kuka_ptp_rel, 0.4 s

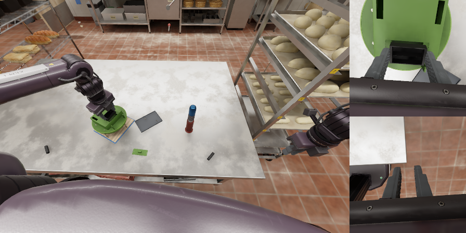R joints 121 84 -125 114 -85 1 -71, 379 -401 193, 0 0 -100, 18 -98 0, 20. L joints 100 73 -112 103 -75 -10 12, 455 415 156, 11 15 -98, 95 -31 6, 57. Torso joints 749. Base. Head 10 55. Camera 126 13 689, 56 10 -82, 17 -98 0

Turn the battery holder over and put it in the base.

L: PTP_REL {A1 -0.49, A2 -0.32, A3 -0.13, A4 -0.41, A5 0.60, A6 -0.12, A7 -0.09}
L: GRIP(46.9)
